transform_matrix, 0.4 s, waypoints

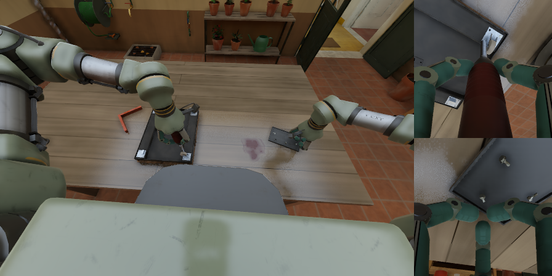R 467 -424 784, 6 -16 -99, 98 -17 8, 11, tips 0 -14 133, 12 7 133, -12 7 132. L 360 132 922, -2 -6 -100, -50 -87 6, 25, tips 0 22 145, 17 -10 145, -17 -9 144. Base. Camera 95 4 1364, 53 4 -85, 7 -100 0
right matrix: 0.178 0.982 0.058 0.467 0.973 -0.167 -0.158 -0.424 -0.146 0.085 -0.986 0.784; gripper: 0.011; thumb: 0.000 -0.014 0.133; index: 0.012 0.007 0.133; middle: -0.012 0.007 0.132
left matrix: 0.869 -0.495 -0.023 0.360 -0.496 -0.866 -0.061 0.132 0.011 0.065 -0.998 0.922; gripper: 0.025; thumb: 0.000 0.022 0.145; index: 0.017 -0.010 0.145; middle: -0.017 -0.009 0.144
base: 0.000 0.000 0.000

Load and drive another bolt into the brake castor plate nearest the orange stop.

right index: 0.012 0.006 0.133; middle: -0.011 0.006 0.132
left matrix: 0.869 -0.496 0.000 0.357 -0.496 -0.868 -0.011 0.125 0.005 0.010 -1.000 0.922; gripper: 0.010; thumb: 0.000 0.000 0.134; index: -0.008 0.007 0.126; middle: 0.009 0.006 0.125
